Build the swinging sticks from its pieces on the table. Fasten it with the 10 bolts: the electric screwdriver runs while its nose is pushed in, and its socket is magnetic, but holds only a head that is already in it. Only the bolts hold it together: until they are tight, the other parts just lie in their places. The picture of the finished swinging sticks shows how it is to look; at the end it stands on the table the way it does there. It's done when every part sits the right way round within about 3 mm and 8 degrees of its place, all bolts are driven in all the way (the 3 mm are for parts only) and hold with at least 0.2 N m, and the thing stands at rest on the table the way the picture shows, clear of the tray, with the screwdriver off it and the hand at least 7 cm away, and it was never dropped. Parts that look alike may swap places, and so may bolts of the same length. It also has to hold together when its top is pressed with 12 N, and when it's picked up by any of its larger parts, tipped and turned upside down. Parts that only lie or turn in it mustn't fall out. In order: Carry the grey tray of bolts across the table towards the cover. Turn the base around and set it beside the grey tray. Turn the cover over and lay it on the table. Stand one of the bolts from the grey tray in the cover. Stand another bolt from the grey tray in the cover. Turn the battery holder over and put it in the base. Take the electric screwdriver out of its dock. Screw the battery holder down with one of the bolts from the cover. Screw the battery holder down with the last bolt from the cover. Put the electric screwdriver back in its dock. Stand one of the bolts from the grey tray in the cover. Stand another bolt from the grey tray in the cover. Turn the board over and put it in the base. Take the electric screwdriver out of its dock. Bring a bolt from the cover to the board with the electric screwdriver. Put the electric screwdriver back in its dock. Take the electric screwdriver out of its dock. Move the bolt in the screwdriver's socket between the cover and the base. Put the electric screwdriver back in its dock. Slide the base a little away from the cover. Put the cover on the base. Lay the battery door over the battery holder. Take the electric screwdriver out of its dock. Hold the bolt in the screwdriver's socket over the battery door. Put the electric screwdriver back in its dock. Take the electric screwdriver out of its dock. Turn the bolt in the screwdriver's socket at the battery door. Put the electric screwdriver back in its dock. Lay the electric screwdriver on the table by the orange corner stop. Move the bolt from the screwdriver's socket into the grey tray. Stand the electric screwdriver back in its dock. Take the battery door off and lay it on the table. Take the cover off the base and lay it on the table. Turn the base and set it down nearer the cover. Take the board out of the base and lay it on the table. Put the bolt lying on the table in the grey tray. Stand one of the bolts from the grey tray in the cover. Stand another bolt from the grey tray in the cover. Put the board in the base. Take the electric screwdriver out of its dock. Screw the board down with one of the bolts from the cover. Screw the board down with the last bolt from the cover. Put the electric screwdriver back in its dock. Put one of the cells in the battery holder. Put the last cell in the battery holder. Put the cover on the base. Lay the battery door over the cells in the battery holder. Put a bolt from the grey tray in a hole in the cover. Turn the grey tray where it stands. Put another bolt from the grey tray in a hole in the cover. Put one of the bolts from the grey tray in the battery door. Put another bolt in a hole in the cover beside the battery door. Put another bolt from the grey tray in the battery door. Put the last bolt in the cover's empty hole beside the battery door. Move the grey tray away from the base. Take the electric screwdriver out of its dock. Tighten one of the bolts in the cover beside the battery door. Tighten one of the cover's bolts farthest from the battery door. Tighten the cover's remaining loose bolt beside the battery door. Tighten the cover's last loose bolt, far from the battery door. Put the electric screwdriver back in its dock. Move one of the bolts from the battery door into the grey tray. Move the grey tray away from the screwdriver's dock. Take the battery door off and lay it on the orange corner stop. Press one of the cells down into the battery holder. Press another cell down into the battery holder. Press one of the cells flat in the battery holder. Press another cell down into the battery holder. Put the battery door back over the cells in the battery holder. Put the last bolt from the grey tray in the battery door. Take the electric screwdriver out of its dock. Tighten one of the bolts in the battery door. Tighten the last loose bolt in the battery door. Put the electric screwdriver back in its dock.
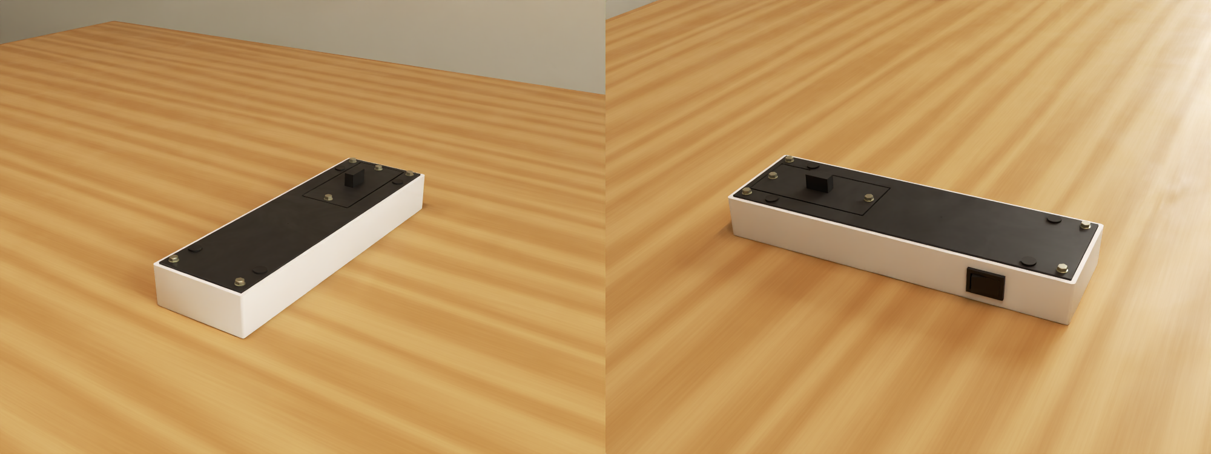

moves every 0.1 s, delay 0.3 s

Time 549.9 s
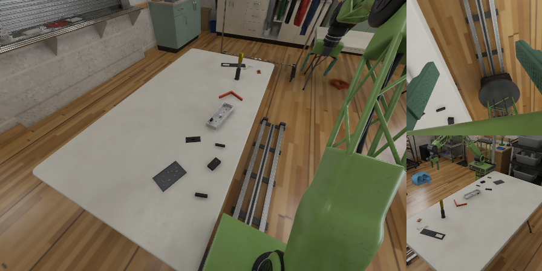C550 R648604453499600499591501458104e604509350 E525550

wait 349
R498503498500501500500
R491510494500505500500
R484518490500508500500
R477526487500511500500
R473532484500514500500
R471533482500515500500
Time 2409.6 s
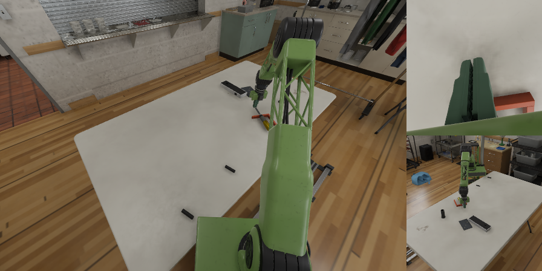C548 R596684488500600499597500524002e579542404 E502548

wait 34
R500496500
R499486499
R495477495500501500500
R485478485499505500500
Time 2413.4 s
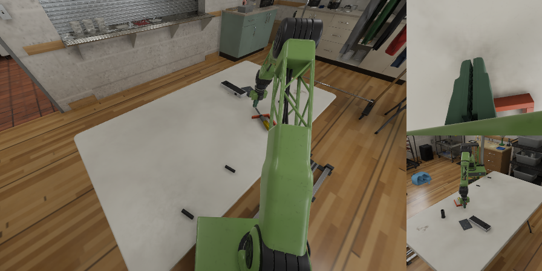C548 R596683489500600499597500524002e579542405 E502548

R475484474497508500500
R468488465497510501500
R465491460497511501500
R465493458496511501500
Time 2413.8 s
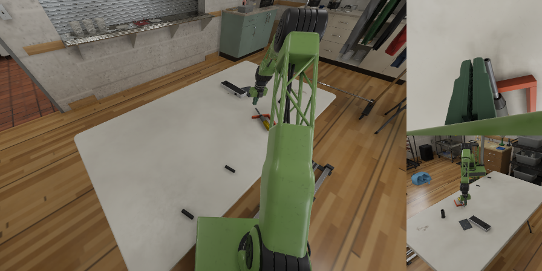C548 R592675484500600499598500519002e577535401 E502548

R464493459496511501500
R465493459496512501500
R465493459496512500500
R465494460496511500500
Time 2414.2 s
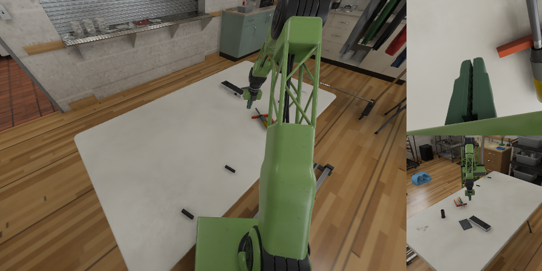C548 R576671467499600494600502502002e568523393 E502548

R465495461496511500500
R468497464496510500500
R472498469497509500500
R480497477498507500500
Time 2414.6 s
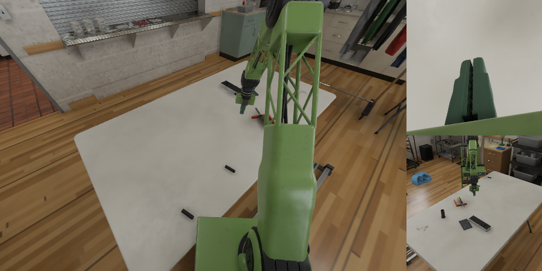C548 R561668449497599490599501484002e559514385 E502548

R487496485498504500500
R494497493
R498499498
hold
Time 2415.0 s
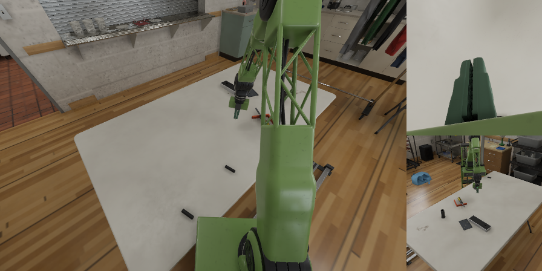C548 R550667436496599486596500472002e552508380 E502548

hold
R500500500500501500500
hold
hold
hold
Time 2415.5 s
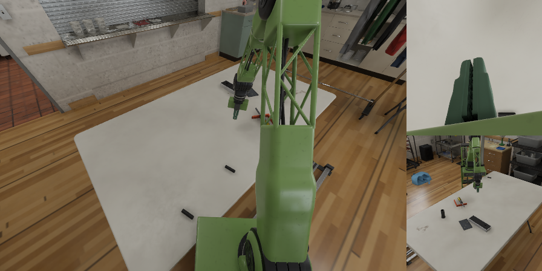C548 R549667435496599485596500472002e551507379 E502548

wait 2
B502498501
B505494503
B509490506
B513486508
B517482510
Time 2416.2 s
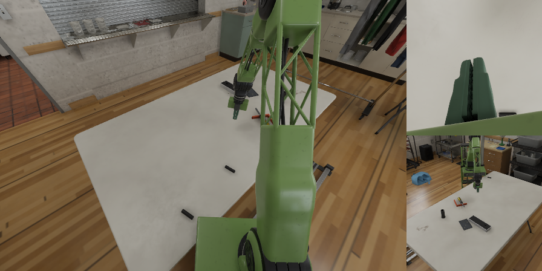C548 R549666435496599486596500471002e550507379 E502548

B520478511
B523474514
B526471516
B529467518
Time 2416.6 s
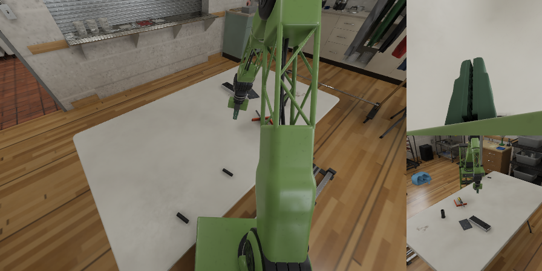C548 R549666435496599486596500471002e550507378 E502548

B531463519
B533459521
B535456522
B536452523
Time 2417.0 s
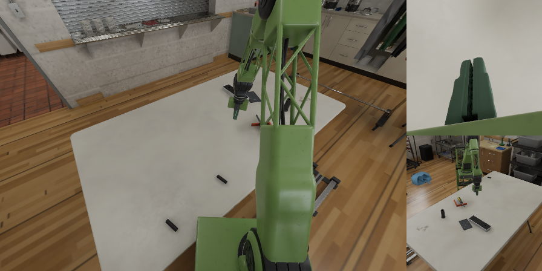C548 R549666435496599486596500471002e549507377 E502548

B537449525
B538447526
B538444527
B538442527
